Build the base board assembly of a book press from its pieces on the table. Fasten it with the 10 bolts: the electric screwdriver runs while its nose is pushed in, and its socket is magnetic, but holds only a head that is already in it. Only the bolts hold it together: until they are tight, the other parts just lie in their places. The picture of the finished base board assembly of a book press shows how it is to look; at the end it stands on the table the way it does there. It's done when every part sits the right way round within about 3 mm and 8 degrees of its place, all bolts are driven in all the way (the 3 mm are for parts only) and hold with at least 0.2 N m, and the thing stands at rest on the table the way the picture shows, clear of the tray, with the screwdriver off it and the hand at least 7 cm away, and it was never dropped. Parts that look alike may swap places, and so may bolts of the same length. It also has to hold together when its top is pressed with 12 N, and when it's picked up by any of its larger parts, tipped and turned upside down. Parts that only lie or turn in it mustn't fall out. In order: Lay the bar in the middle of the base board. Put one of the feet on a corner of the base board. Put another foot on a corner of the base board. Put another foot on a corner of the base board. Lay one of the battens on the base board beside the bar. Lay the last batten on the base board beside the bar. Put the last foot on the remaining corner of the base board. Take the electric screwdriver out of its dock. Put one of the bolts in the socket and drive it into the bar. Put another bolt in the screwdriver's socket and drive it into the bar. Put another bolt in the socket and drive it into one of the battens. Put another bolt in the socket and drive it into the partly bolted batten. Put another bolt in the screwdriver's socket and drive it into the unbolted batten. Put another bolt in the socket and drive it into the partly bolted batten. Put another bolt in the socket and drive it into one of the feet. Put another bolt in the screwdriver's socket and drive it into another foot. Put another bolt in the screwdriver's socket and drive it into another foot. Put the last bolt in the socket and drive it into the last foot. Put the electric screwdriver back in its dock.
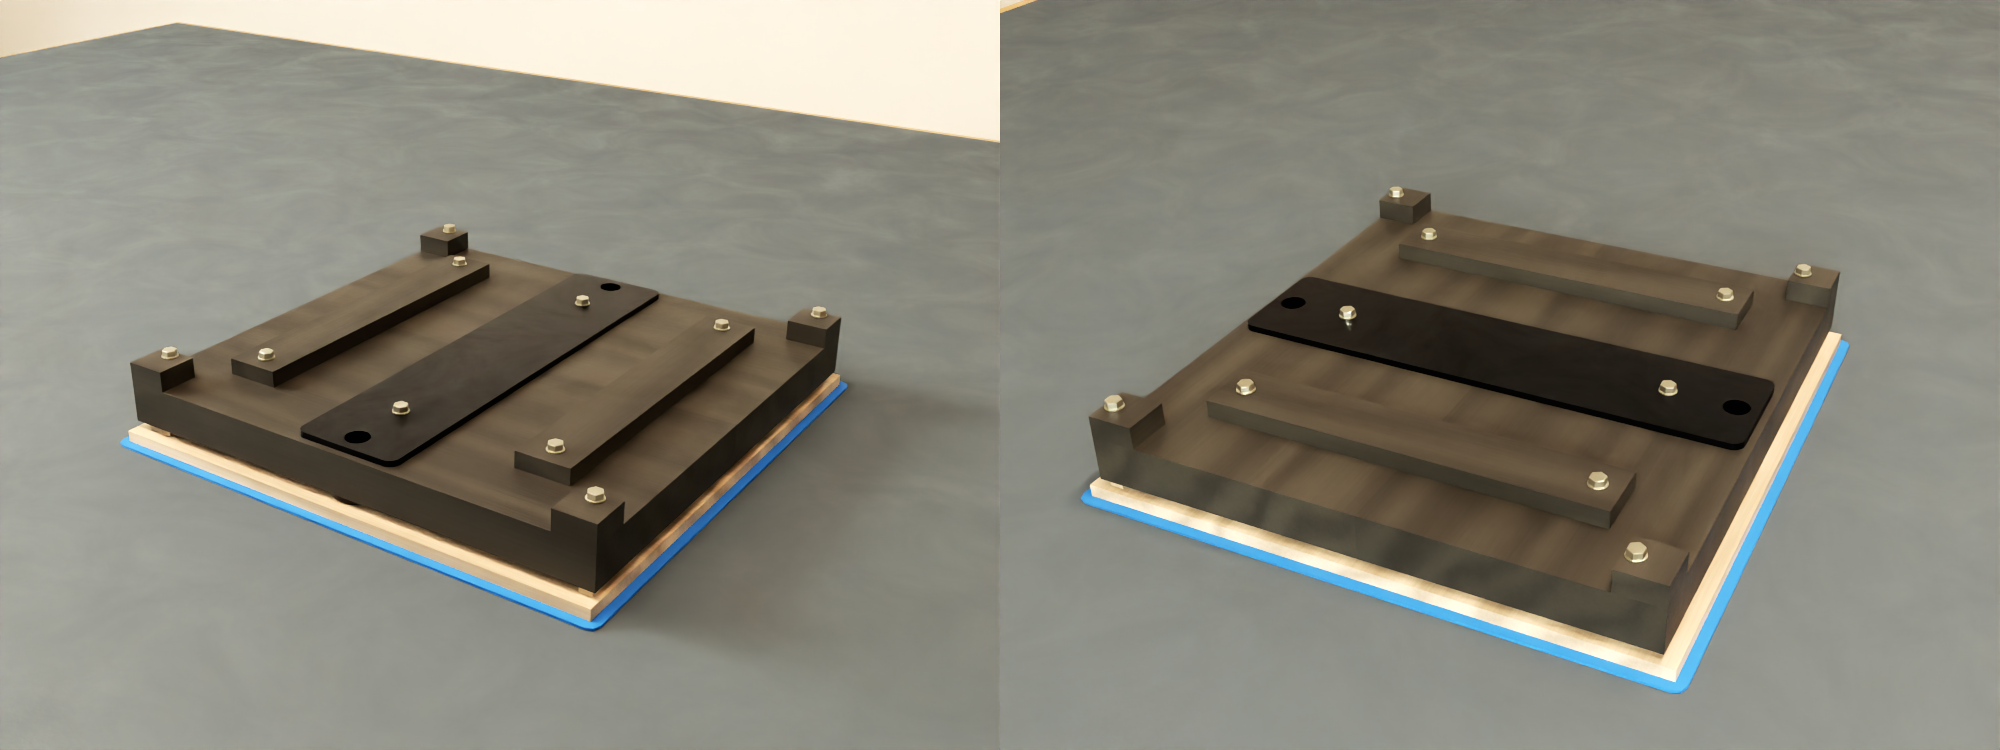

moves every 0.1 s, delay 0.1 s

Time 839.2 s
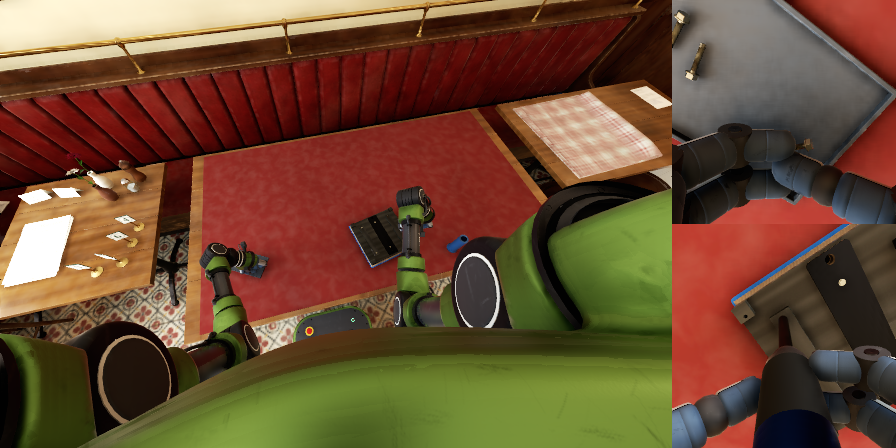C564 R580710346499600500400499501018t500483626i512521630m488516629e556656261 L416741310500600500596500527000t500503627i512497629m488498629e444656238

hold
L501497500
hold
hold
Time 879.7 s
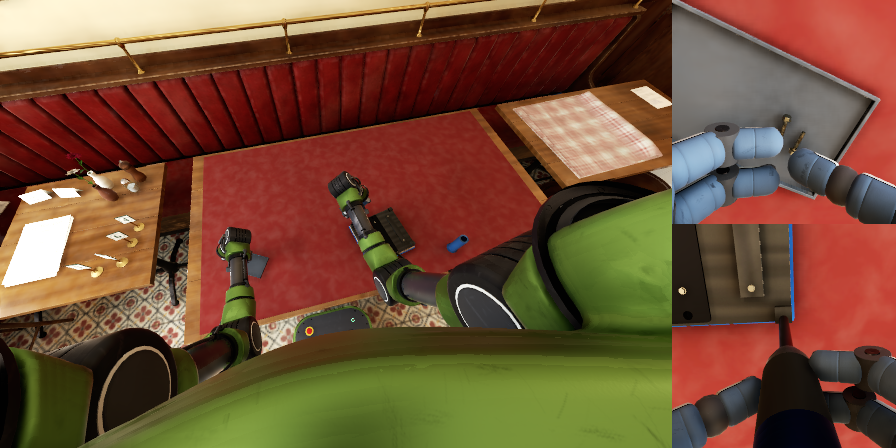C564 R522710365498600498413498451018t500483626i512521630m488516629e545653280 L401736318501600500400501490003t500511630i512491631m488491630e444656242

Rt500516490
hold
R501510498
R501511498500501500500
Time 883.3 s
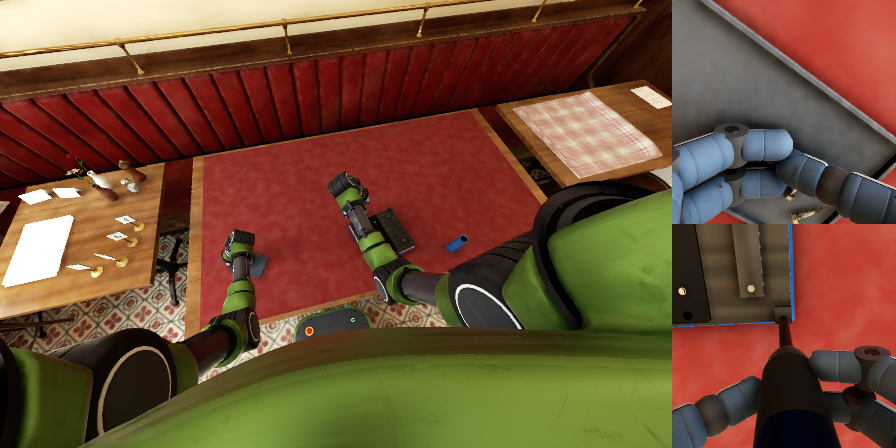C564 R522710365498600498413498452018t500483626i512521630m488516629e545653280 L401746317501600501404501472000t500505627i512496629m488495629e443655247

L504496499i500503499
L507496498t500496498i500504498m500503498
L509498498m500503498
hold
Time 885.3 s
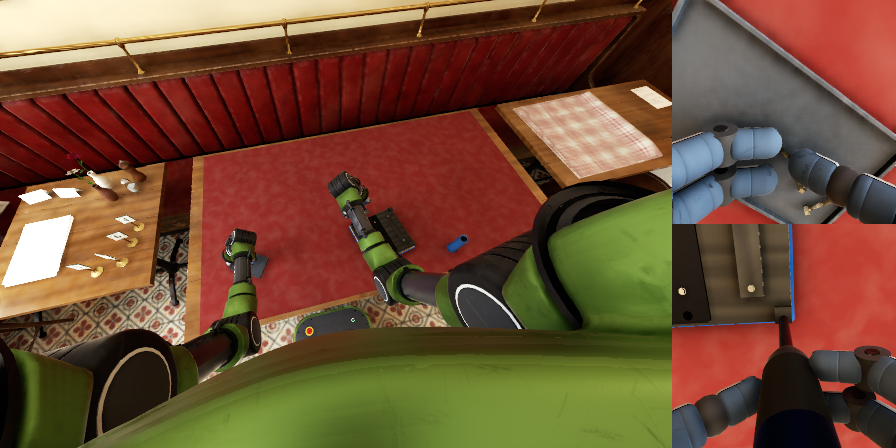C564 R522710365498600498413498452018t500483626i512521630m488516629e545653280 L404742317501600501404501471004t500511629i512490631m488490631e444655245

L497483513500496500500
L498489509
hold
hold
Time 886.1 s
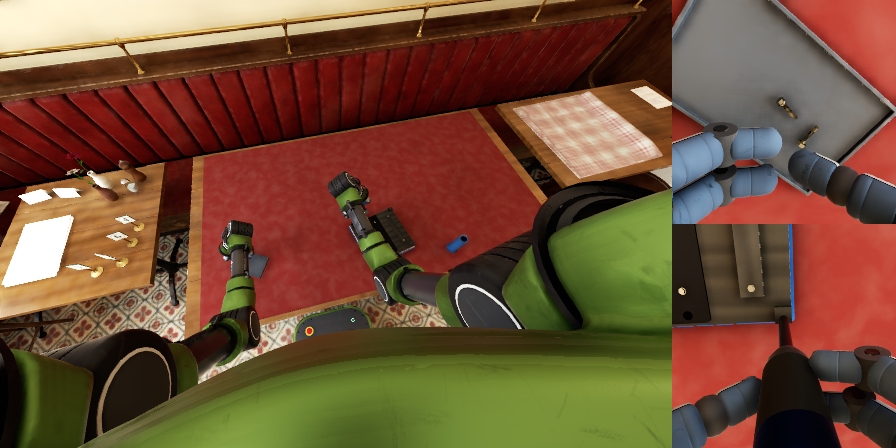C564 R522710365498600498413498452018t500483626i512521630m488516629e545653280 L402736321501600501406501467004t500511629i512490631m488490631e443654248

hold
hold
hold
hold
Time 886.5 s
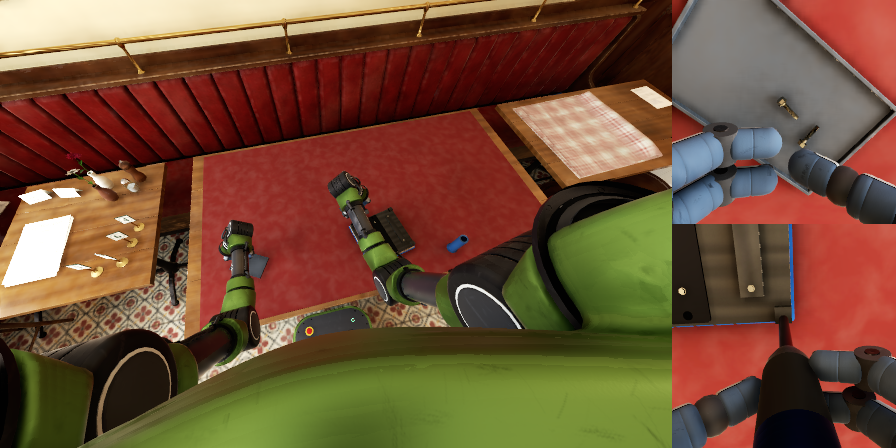C564 R522710365498600498413498452018t500483626i512521630m488516629e545653280 L402736321501600501406501467004t500511629i512490631m488490631e443654248

hold
hold
hold
hold
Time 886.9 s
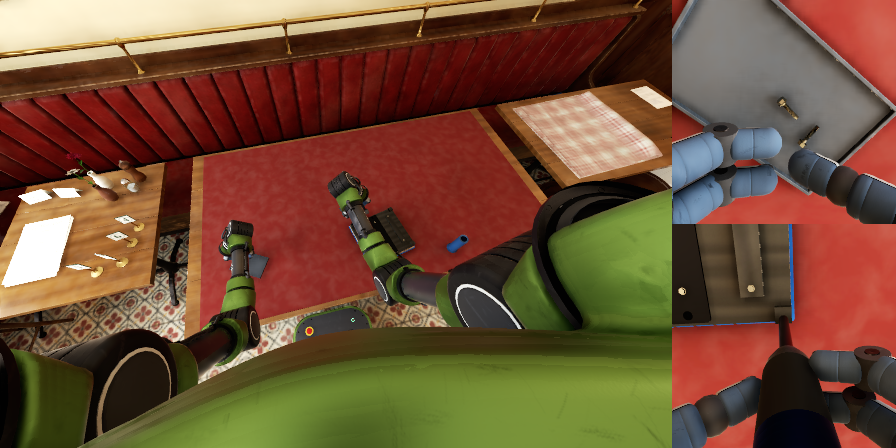C564 R522710365498600498413498452018t500483626i512521630m488516629e545653280 L402736321501600501406501467004t500511629i512490631m488490631e443654248

hold
hold
hold
hold
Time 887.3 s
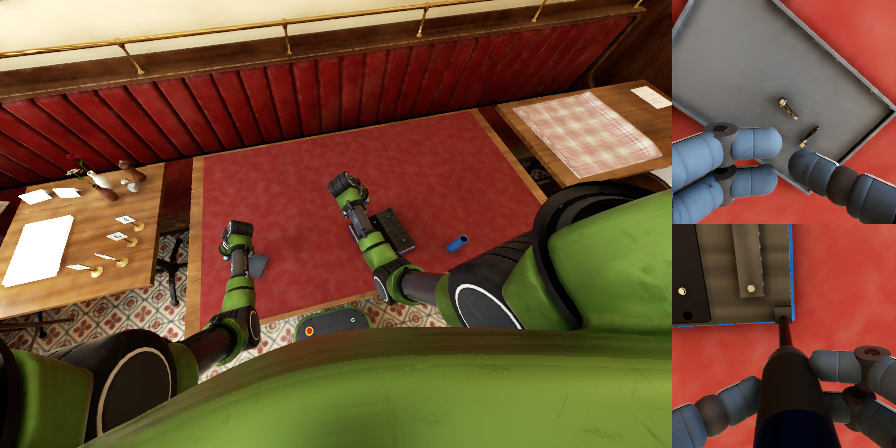C564 R522710365498600498413498452018t500483626i512521630m488516629e545653280 L402736321501600501406501467004t500511629i512490631m488490631e443654248

hold
hold
hold
hold
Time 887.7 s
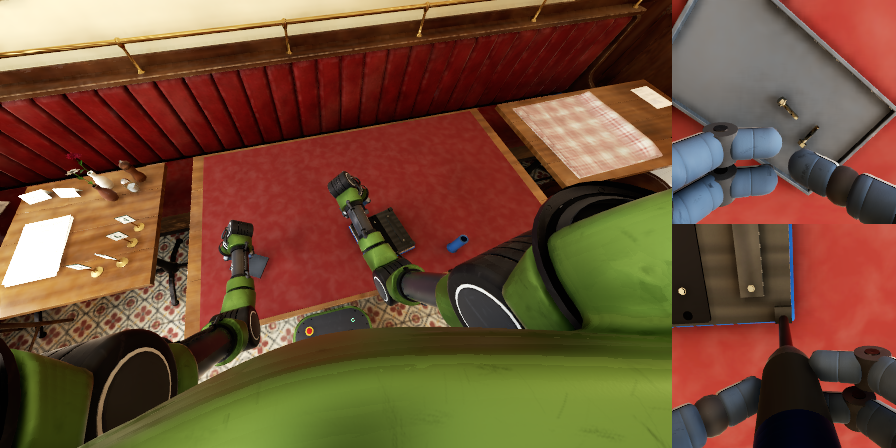C564 R522710365498600498413498452018t500483626i512521630m488516629e545653280 L402736321501600501406501467004t500511629i512490631m488490631e443654248

hold
hold
hold
hold
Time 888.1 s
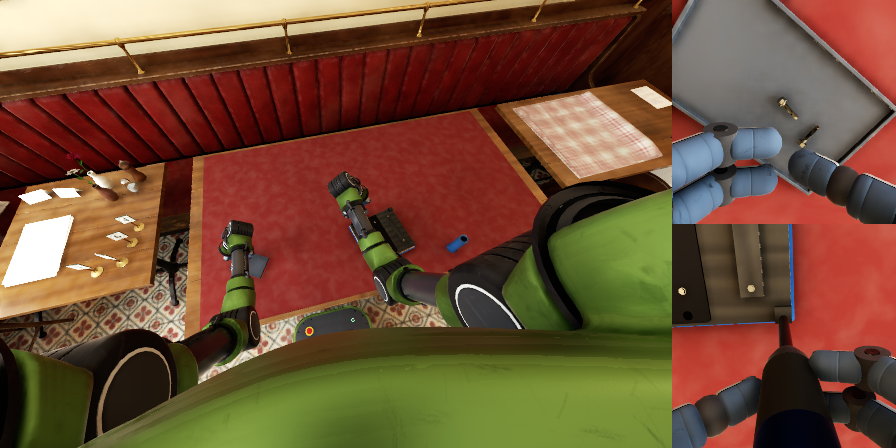C564 R522710365498600498413498452018t500483626i512521630m488516629e545653280 L402736321501600501406501467004t500511629i512490631m488490631e443654248

hold
hold
hold
hold
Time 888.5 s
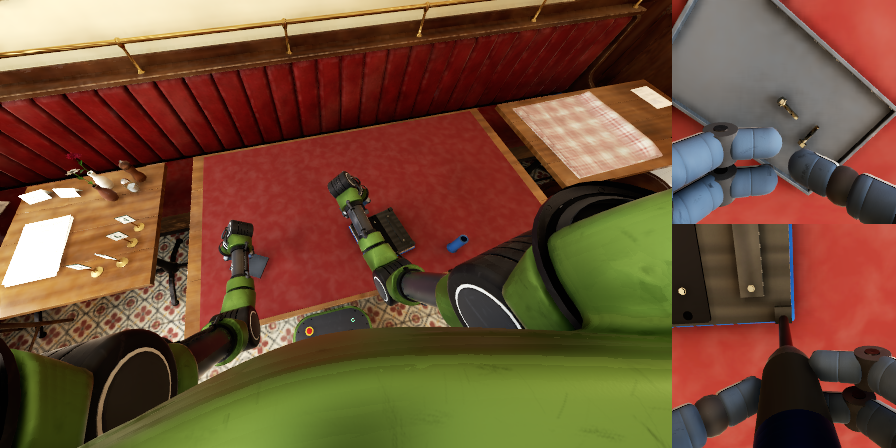C564 R522710365498600498413498452018t500483626i512521630m488516629e545653280 L402736321501600501406501467004t500511629i512490631m488490631e443654248

hold
hold
hold
hold
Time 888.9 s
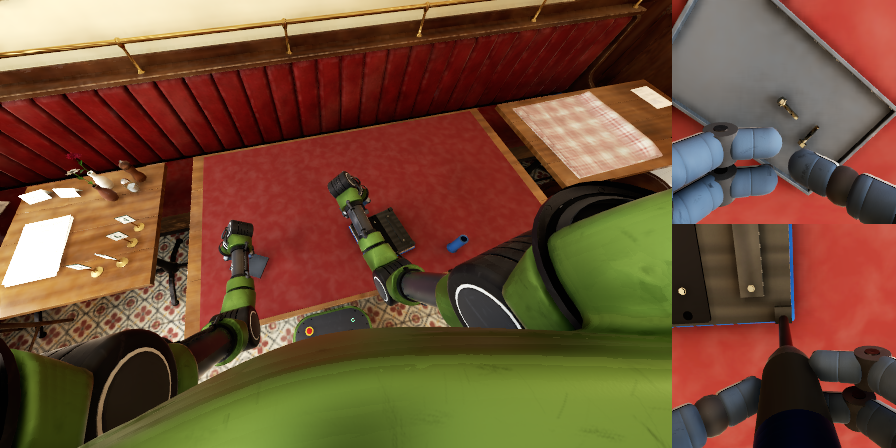C564 R522710365498600498413498452018t500483626i512521630m488516629e545653280 L402736321501600501406501467004t500511629i512490631m488490631e443654248

hold
hold
hold
hold
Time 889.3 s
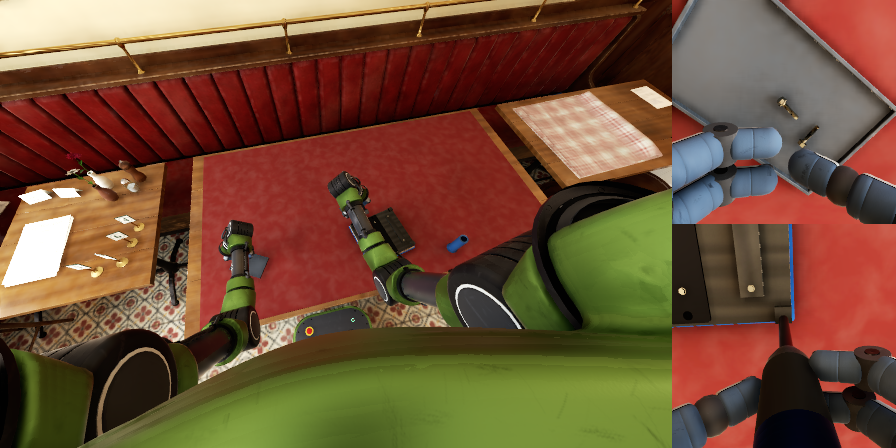C564 R522710365498600498413498452018t500483626i512521630m488516629e545653280 L402736321501600501406501467004t500511629i512490631m488490631e443654248

hold
hold
hold
hold
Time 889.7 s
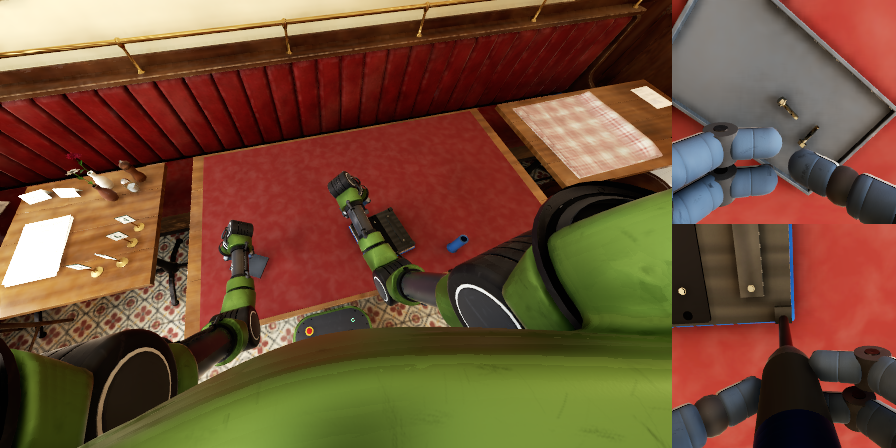C564 R522710365498600498413498452018t500483626i512521630m488516629e545653280 L402736321501600501406501467004t500511629i512490631m488490631e443654248

hold
hold
hold
hold
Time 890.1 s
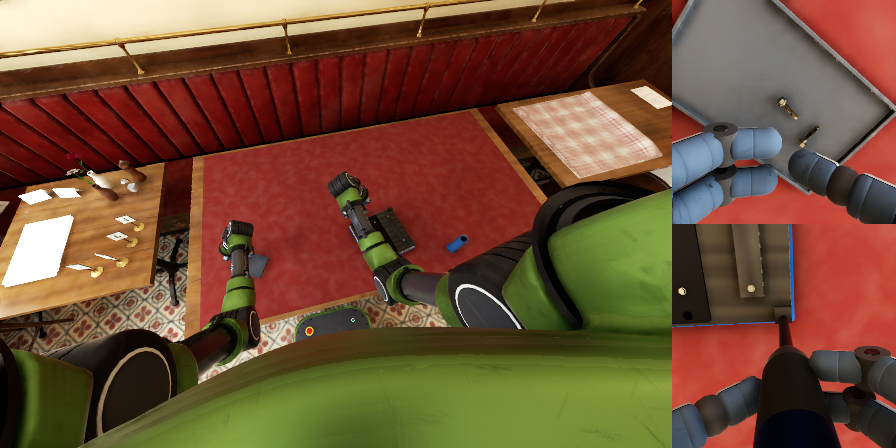C564 R522710365498600498413498452018t500483626i512521630m488516629e545653280 L402736321501600501406501467004t500511629i512490631m488490631e443654248

hold
hold
hold
hold
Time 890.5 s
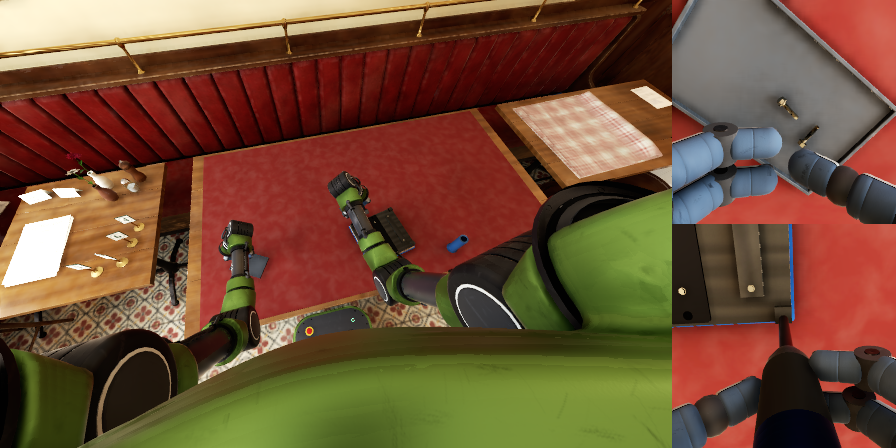C564 R522710365498600498413498452018t500483626i512521630m488516629e545653280 L402736321501600501406501467004t500511629i512490631m488490631e443654248

L500500500501499500500m500501500
L500500499505493498500
L500500498510486497500
L500500497517476494500
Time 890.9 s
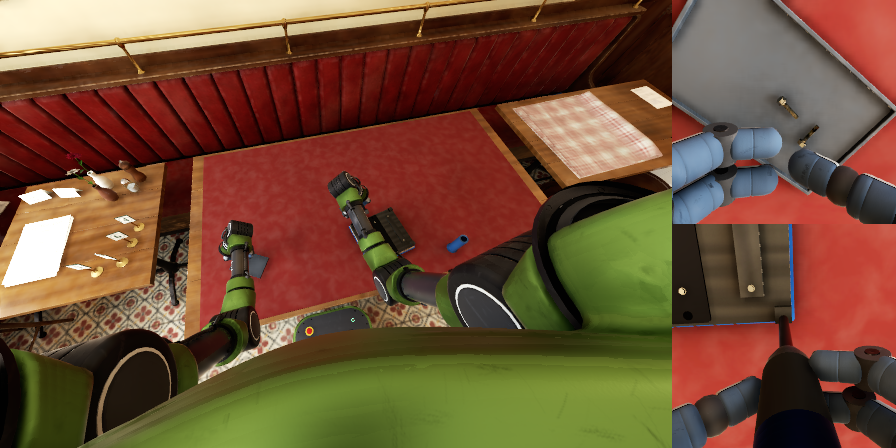C564 R522710365498600498413498452018t500483626i512521630m488516629e545653280 L402736321501600502406502466004t500511629i512490631m488490631e443654248

L499500496521469493500
L499500496524464492500
L499500495523461491500
L500500496523460491500
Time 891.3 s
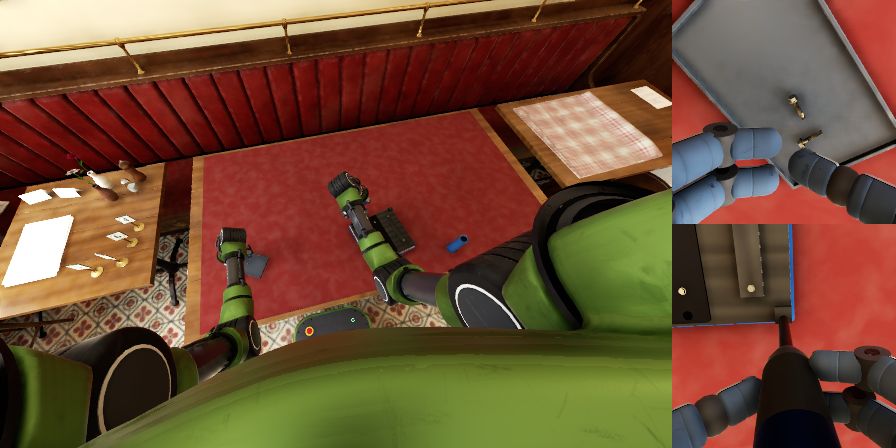C564 R522710365498600498413498452018t500483626i512521630m488516629e545653280 L402736321504597522420516442004t500511629i512490631m488491631e444656241

L500500497521459491500
L500501497520458490500
L501501497519457490500
L500500497517457490500
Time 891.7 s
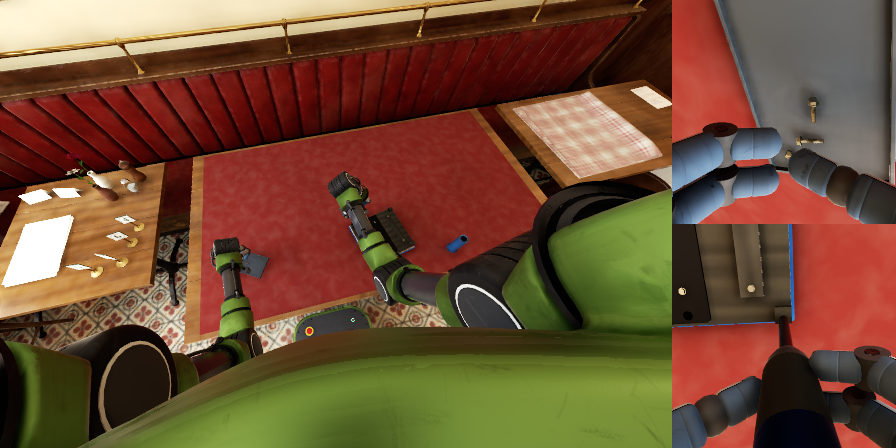C564 R522710366498600498413498452018t500483626i512521630m488516629e545653280 L402736320497589545453539421004t500511629i512490631m488491631e446656234

L501501497516457489500
L500500498514456489500
L501501498513456488500
L501500498512455488500
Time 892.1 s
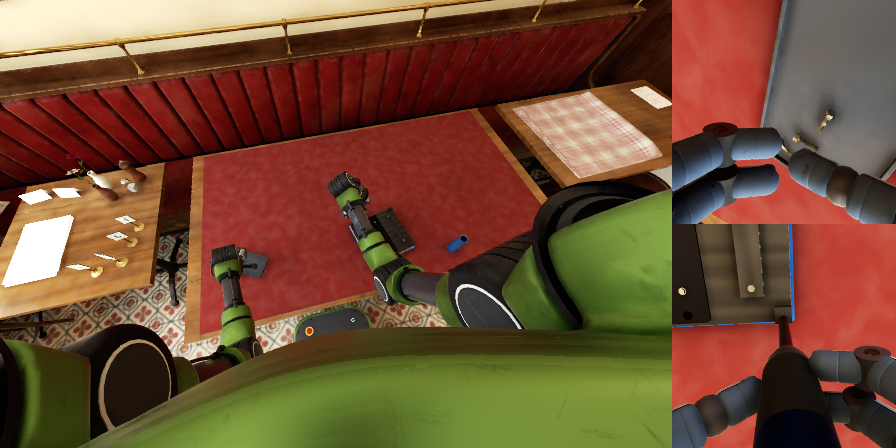C564 R522710366498600499413498452018t500483626i512521630m488516629e545653280 L402736320483581556496557418004t500511629i512490631m488491631e449656229

L501500499511455487500
L501500499509455486500
L500500499508456485500
L500500499507456484500
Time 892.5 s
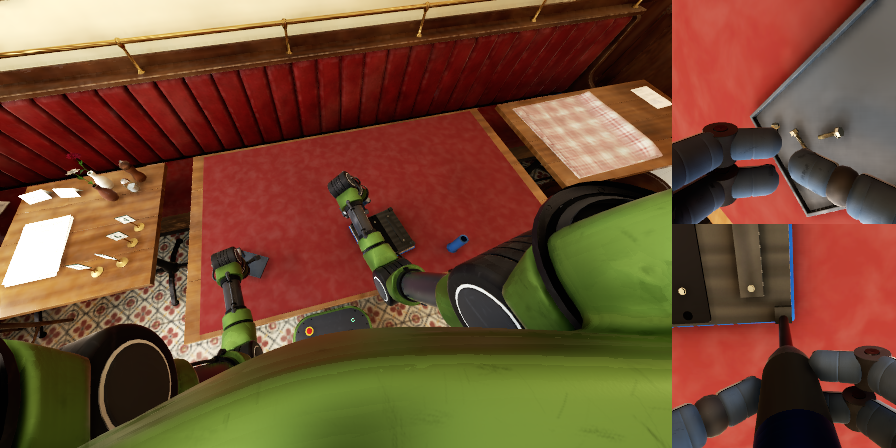C564 R522710366498600499413498452018t500483626i512521630m488516629e544653280 L401736319466577554541563434004t500511629i512490631m488491631e449656228

L500500499506456484500
L500500500504456483500
L500499500503456482500
L499499501502457481500
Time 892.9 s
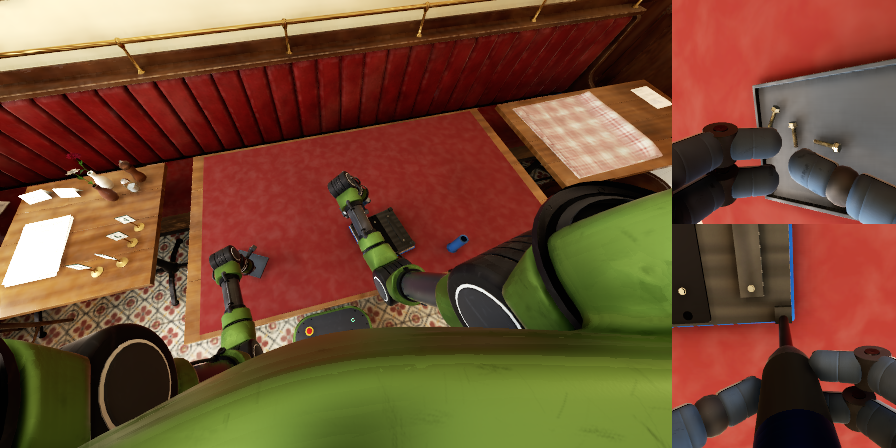C564 R522710366498600499413498452018t500483626i512521630m488516629e545653280 L401736319457581541575557467004t500511629i512490631m488491631e449656229

L499499501501457480500
L498499500500458479500
L498499500499458478500
L498499500498459477500
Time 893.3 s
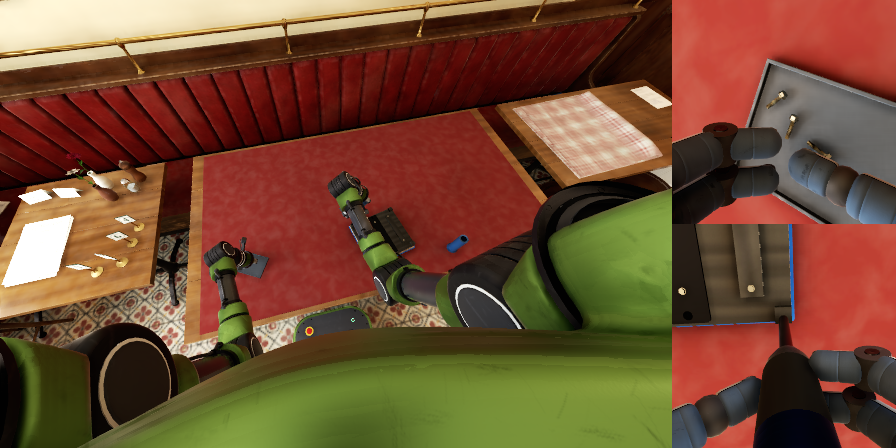C564 R522710366498600499413498452018t500483626i512521630m488516629e545653280 L400736318461590520592537512004t500511629i512490631m488491631e446656234

L498499500498459475500
L497499501497460475500
L497499500496462475500
L497499500496468477500
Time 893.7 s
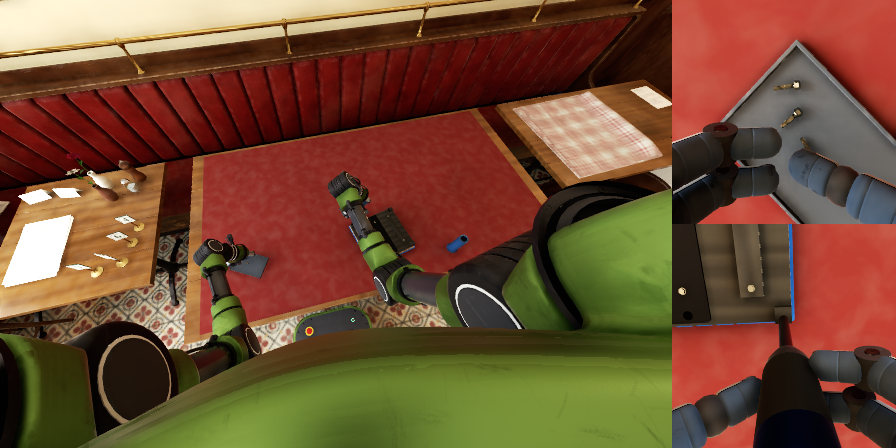C564 R522710365498600498413498452018t500483626i512521630m488516629e545653280 L400736318480598505585514551004t500511629i512490631m488491631e442656239

L499499499497475481500
L500499500498484488500
L500499500
hold
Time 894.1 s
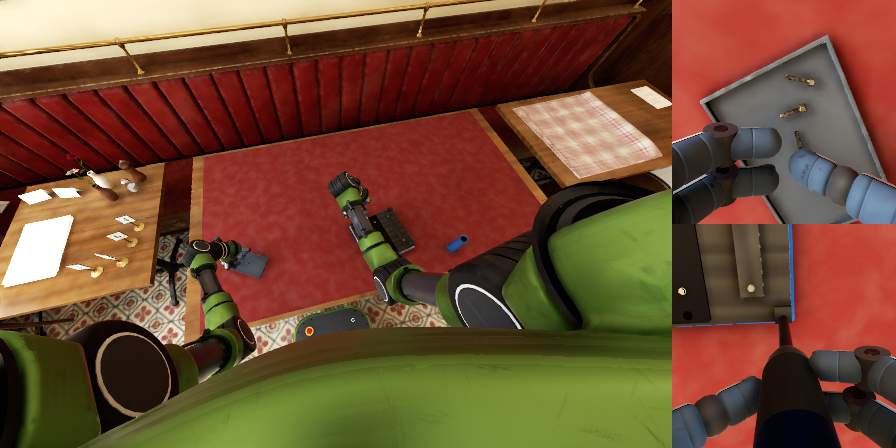C564 R522710365498600498413498452018t500483626i512521630m488516629e545653280 L400736317499600500571501570004t500511629i512490631m488491631e440655241

hold
hold
hold
hold
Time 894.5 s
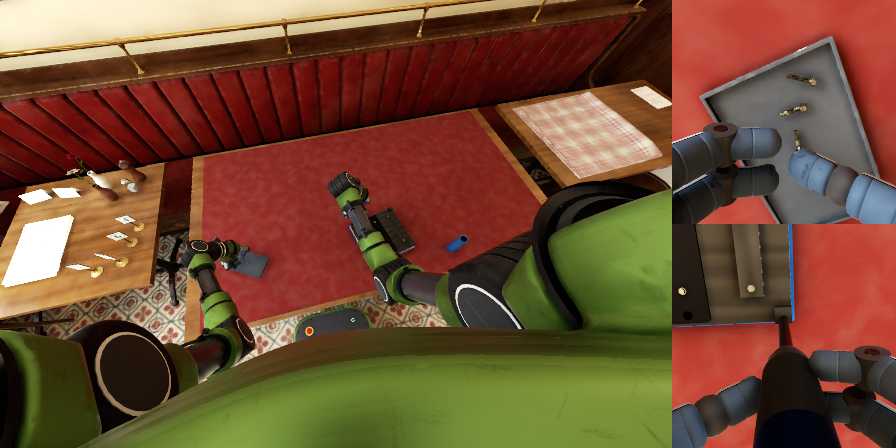C564 R522710365498600498413498452018t500483626i512521630m488516629e545653280 L400736318500600499569500572004t500511629i512490631m488491631e439655241

hold
hold
hold
hold
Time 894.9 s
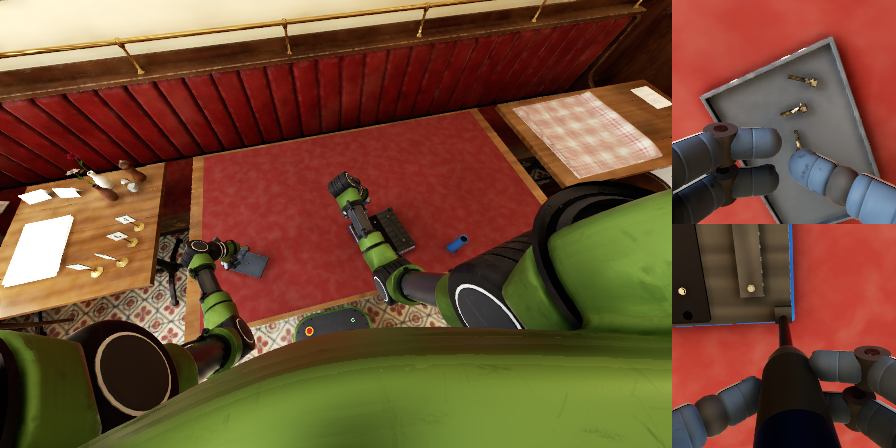C564 R522710365498600498413498452018t500483626i512521630m488516629e545653280 L400736318500600499569500572004t500511629i512490631m488491631e439655241

hold
hold
hold
hold
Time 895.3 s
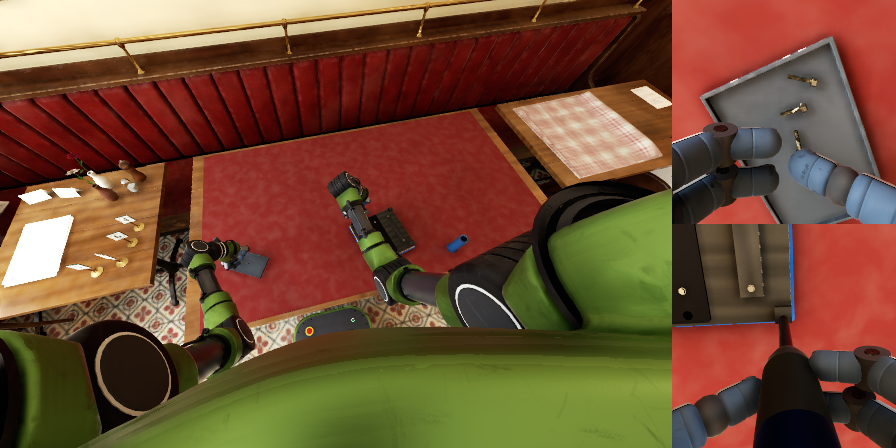C564 R522710365498600498413498452018t500483626i512521630m488516629e545653280 L400736318500600499569500572004t500511629i512490631m488491631e439655241

hold
hold
hold
hold
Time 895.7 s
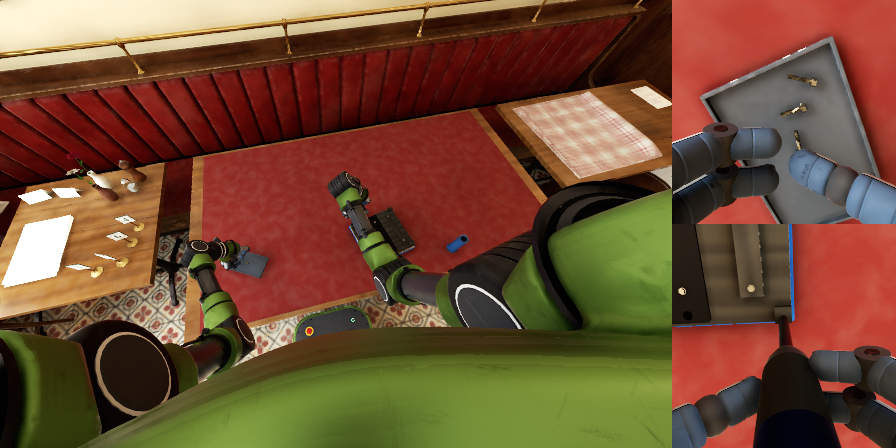C564 R522710365498600498413498452018t500483626i512521630m488516629e545653280 L400736318500600499569500572004t500511629i512490631m488491631e439655241

hold
hold
hold
hold
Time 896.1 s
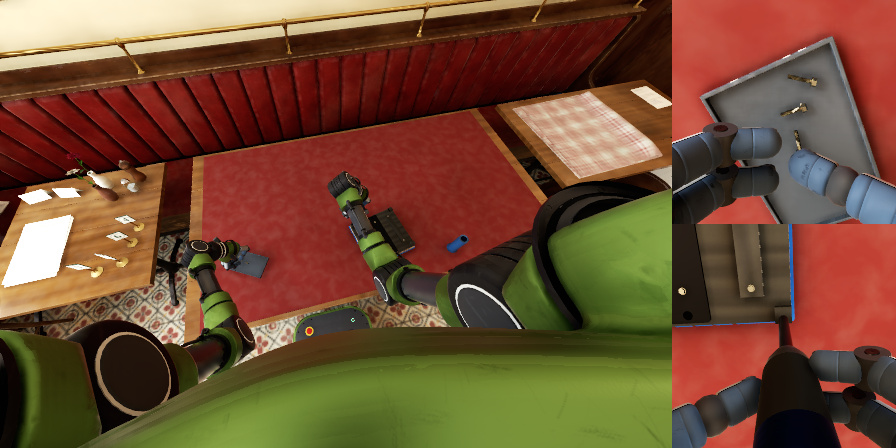C564 R522710365498600498413498452018t500483626i512521630m488516629e545653280 L400736318500600499569500572004t500511629i512490631m488491631e439655241

hold
hold
hold
hold
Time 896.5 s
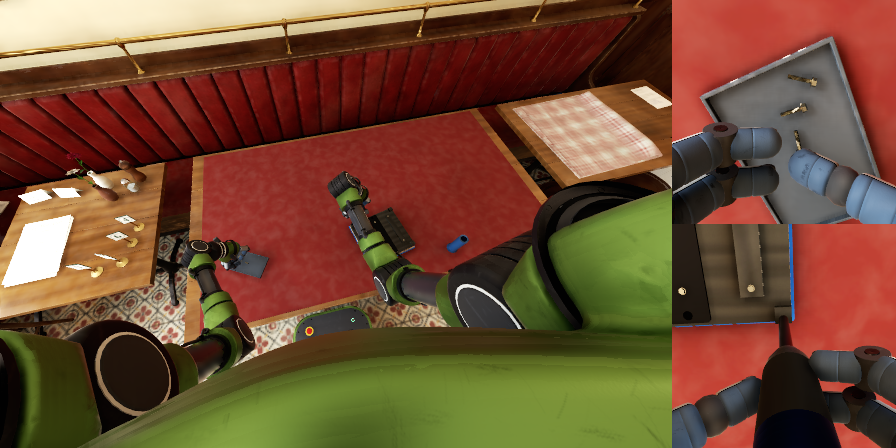C564 R522710365498600498413498452018t500483626i512521630m488516629e545653280 L400736318500600499569500572004t500511629i512490631m488491631e439655241

hold
hold
hold
hold
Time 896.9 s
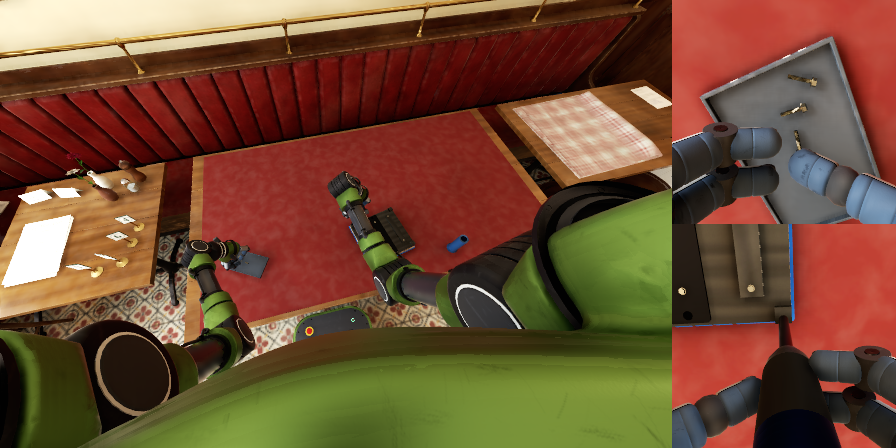C564 R522710365498600498413498452018t500483626i512521630m488516629e545653280 L400736318500600499569500572004t500511629i512490631m488491631e439655241

hold
hold
hold
hold
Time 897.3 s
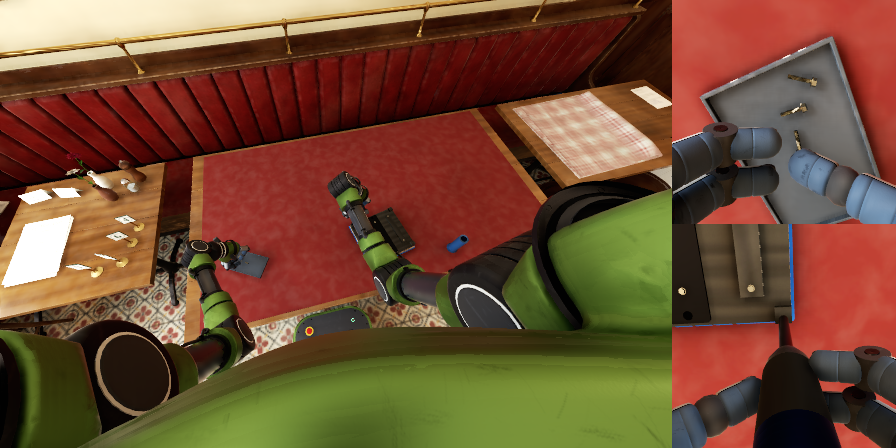C564 R522710365498600498413498452018t500483626i512521630m488516629e545653280 L400736318500600499569500572004t500511629i512490631m488491631e439655241

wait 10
L500506501501502500500
L498514502501504500500
L497520503501506500500
L497520503
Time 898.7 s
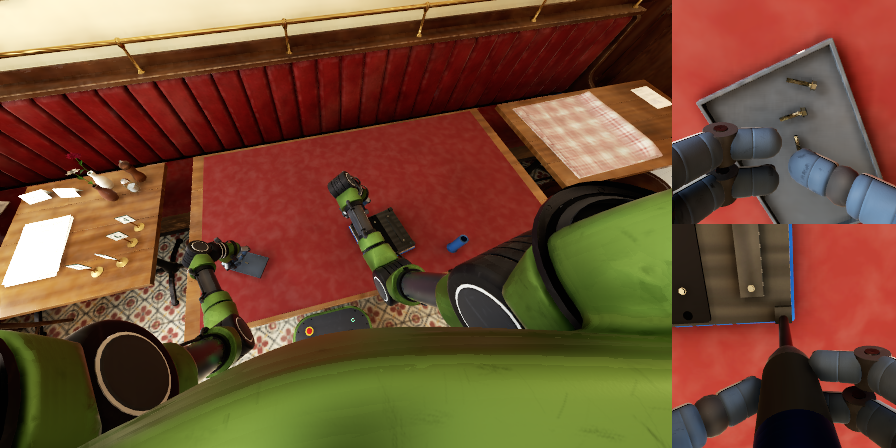C564 R522710366498600499413498452018t500483626i512521630m488516629e545653280 L399738318500600500571500571004t500511629i512490631m488491631e439655242

L498517502500504500500
L500513501
L501510500
L501507500
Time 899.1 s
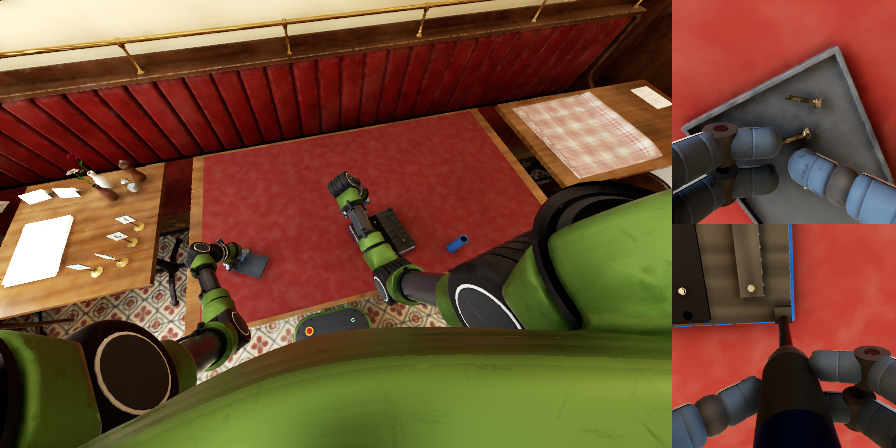C564 R522710365498600498413498452018t500483626i512521630m488516629e545653280 L398744318501600500574500568004t500511629i512490631m488491631e436654245

L501506500
L501505500t500499500i500502500m500502500
Lt500495500i500505500m500505500
hold
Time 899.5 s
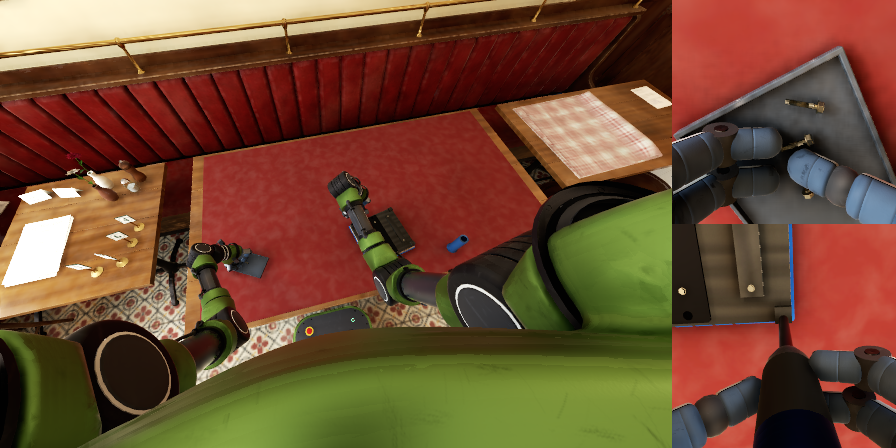C564 R522710365498600499413498452018t500483626i512521630m488516629e545653280 L398745318500600500574500568002t500510629i512491631m488491631e435654246

L501502500t500496501i500505500m500504500
Lt500499500i500502499m500502499
Lt500494496i500506497m500506497
Lt500488491i500510493m500511493
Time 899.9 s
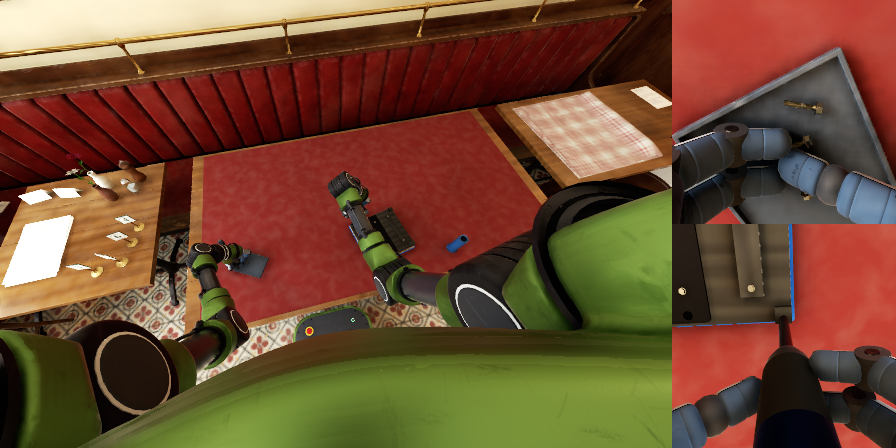C564 R522710366498600499413498452018t500483626i512521630m488516629e544653280 L398745319500600500574500568000t500506628i512495630m488495631e435654246

L501500500t500486489i500512492m500512492
L501496500t500488492i500510494m500510494
L501492500t500490493i500509495m500508495
L501488500t500491494i500508496m500507496
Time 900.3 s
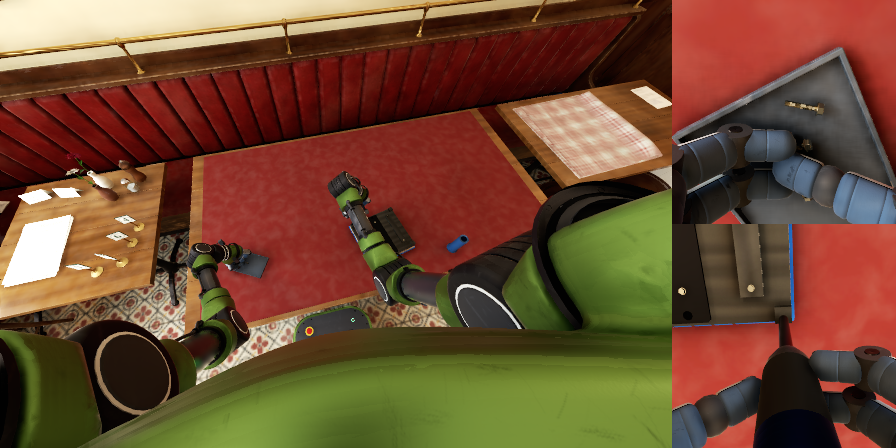C564 R522710365498600498413498452018t500483626i512521630m488516629e545653280 L399745318500600500574500568000t500503627i512497629m488499629e435654246

L501484500t500492495i500507496m500505497
L501481500t500493495
L500483500t500493496i500506497m500505497
hold
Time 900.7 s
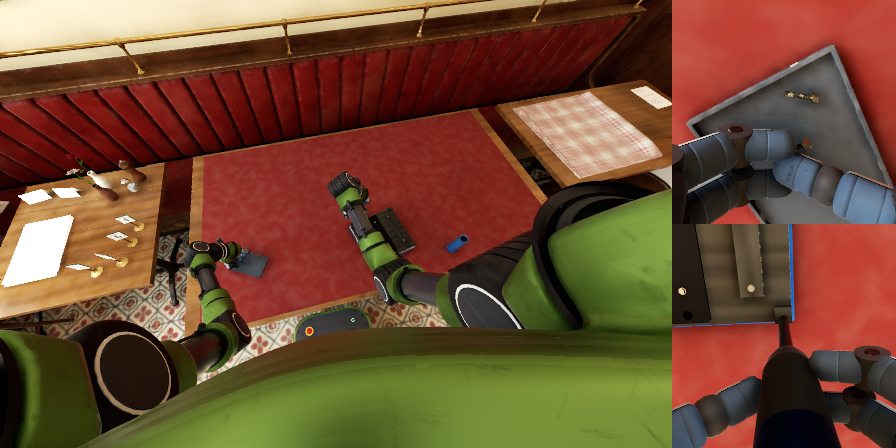C564 R522710365498600498413498452018t500483626i512521630m488516629e545653280 L398740318500600500574500568000t500503627i512497629m488499629e436654244

Lm500505497
Lt500495497i500505498m500503498
Lt500496498i500504498
Lm500503498
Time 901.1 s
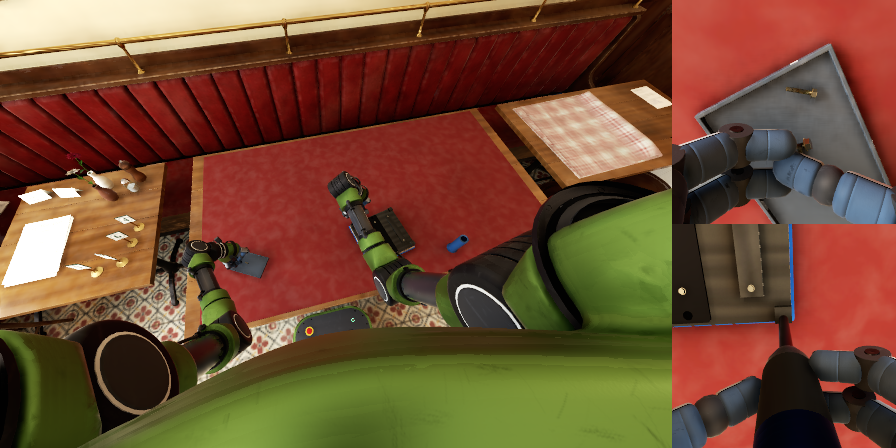C564 R522710365498600498413498452018t500483626i512521630m488516629e545653280 L398739318500600500574500568000t500503628i512498630m488498630e437655244

Li500503498m500503498
hold
Lm500503498
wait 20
R502509497 L505498501501502499500
R502505497 L513493503504507498500
R502502497 L526489504509513497500
R501498498 L541488507514521495500
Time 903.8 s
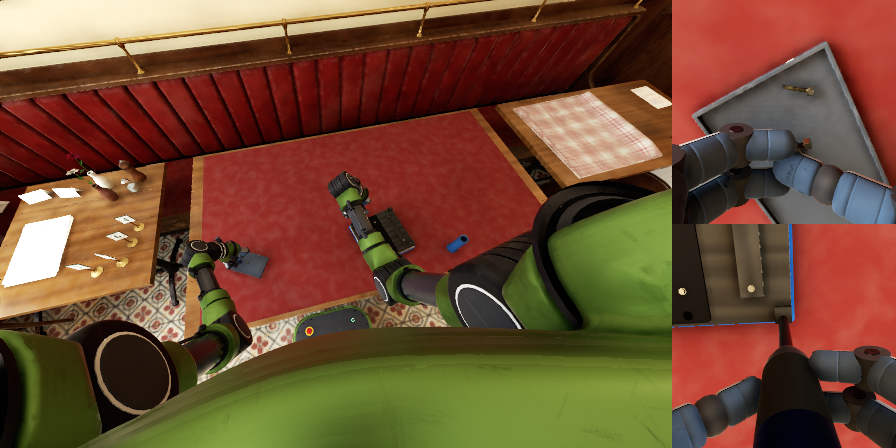C564 R522710365498600499413498452018t500483626i512521630m488516629e545653280 L399738318501600501575498566000t500503628i512497630m488497630e437655243

R501493497 L554489508518527494500
R501489497 L562491509521531493500t500497498
R500485496500501501500 L565492510522533492500
R496478492499504505500t500516490i500483491 L566493510522534491500
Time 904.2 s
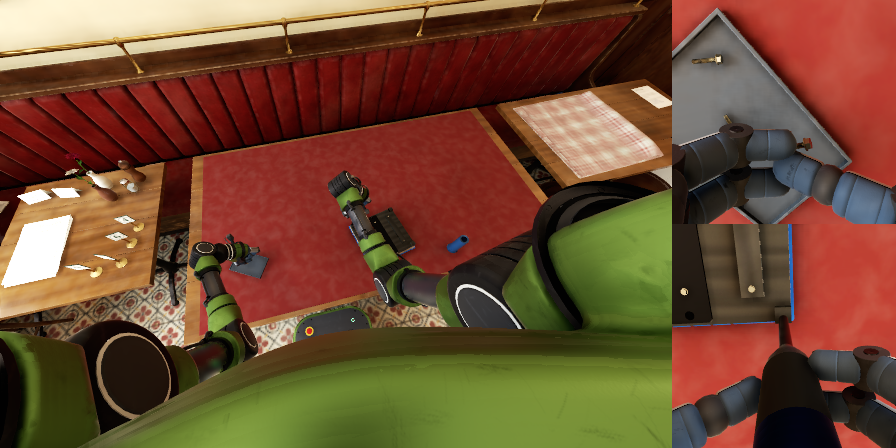C564 R522708364498600498413497452018t500483626i512521631m488516629e545653278 L413735321508598516588485544000t500503628i512497630m488497630e442656237

R488476484498509511500t500515491i500483492m500489494 L566493510522534491500t500496498
R478482472496516520500i500484492m500490494 L566494510522534491500
R469490461494522526500 L565494511522534491500
R463496454493526531500 L564494512522534491500t500497498m500503498
